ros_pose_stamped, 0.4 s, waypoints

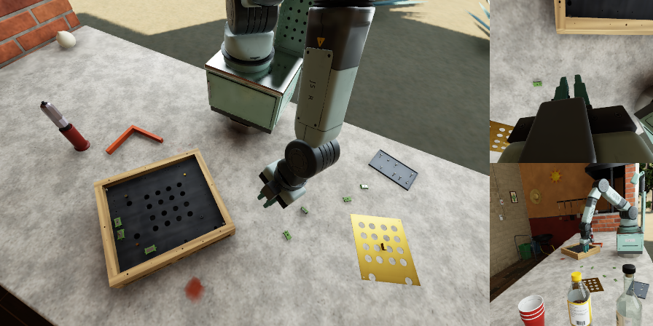R 352 208 111, 7 -21 -97, -45 -88 16, 15. Camera 604 231 644, -51 -19 -84, -44 89 6
pose: {position: {x: 0.3516, y: 0.2080, z: 0.1109}, orientation: {x: 0.967, y: -0.228, z: 0.061, w: 0.096}}
gripper: {position: 0.0148}

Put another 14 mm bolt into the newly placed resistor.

pose: {position: {x: 0.2631, y: 0.2951, z: 0.1085}, orientation: {x: 0.969, y: -0.201, z: 0.103, w: 0.104}}
